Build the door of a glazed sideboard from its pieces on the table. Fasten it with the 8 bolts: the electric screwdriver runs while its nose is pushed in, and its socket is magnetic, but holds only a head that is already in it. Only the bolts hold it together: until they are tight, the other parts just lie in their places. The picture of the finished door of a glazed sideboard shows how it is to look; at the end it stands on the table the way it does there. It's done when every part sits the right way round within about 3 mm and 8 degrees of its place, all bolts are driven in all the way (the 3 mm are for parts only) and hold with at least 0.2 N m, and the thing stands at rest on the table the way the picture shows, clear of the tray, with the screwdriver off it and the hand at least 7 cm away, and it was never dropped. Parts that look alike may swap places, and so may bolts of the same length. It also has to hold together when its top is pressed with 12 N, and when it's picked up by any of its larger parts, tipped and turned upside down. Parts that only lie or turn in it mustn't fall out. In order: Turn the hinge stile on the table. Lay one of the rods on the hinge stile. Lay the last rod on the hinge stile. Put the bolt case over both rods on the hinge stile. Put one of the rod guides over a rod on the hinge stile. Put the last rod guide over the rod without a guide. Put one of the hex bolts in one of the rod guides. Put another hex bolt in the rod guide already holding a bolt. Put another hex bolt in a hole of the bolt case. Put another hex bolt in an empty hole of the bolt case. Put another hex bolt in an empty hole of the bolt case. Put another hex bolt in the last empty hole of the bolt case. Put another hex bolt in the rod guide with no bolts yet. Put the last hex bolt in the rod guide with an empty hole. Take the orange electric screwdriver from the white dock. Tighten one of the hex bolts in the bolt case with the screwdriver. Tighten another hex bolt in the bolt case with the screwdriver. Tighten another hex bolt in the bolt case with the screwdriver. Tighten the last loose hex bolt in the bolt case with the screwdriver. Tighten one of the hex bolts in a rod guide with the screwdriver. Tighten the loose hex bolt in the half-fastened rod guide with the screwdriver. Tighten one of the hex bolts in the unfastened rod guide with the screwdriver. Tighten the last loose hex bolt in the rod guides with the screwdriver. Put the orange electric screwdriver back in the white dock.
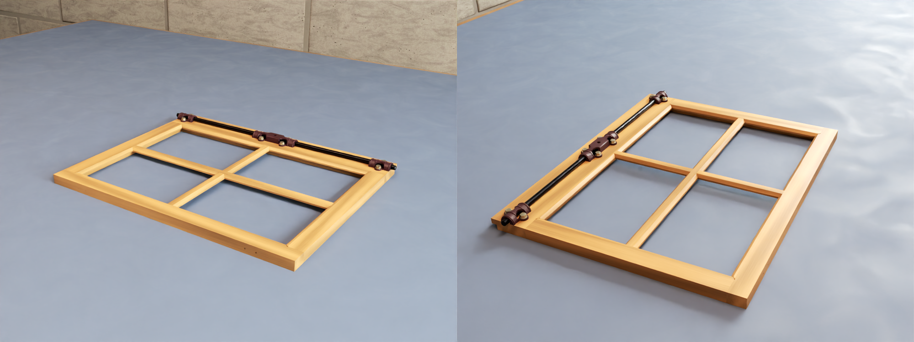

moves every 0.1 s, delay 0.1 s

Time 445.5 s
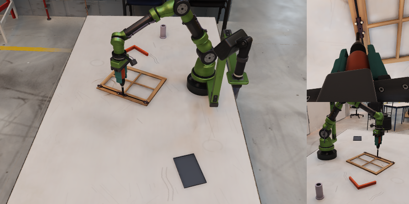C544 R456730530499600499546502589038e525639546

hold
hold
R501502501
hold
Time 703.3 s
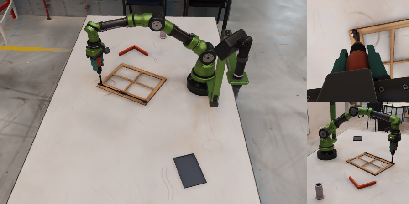C544 R423730556499600499549501587037e500661552

hold
R500501500
R500502500
R500504500
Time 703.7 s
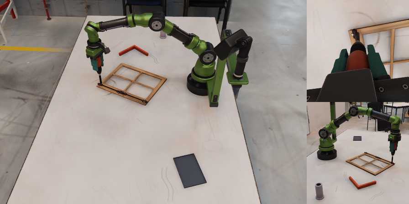C544 R423730556499600500549501587037e500661552

R500505500
R500506500
R500506500
hold
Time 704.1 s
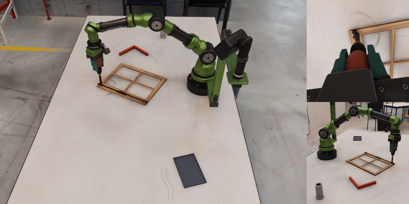C544 R423731556499600500549501587037e500661552

R500506500
hold
hold
hold
